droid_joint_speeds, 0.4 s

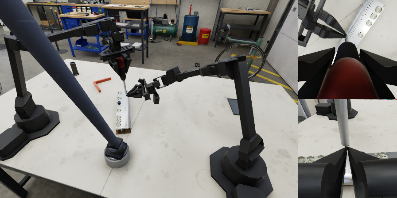R joints 50 29 95 85 56 63, 272 47 119, -36 86 -37, 92 38 0, 2. L joints 63 16 63 2 96 114, 262 65 252, 1 -8 -100, -78 63 -6, 35. Camera -310 -211 571, 77 20 -60, 26 -97 1

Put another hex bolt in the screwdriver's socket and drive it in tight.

[0.00, 0.00, -0.01, 0.00, 0.00, 0.00, 1.00, 0.00, 0.00, 0.00, -0.01, 0.01, -0.17, 0.64]
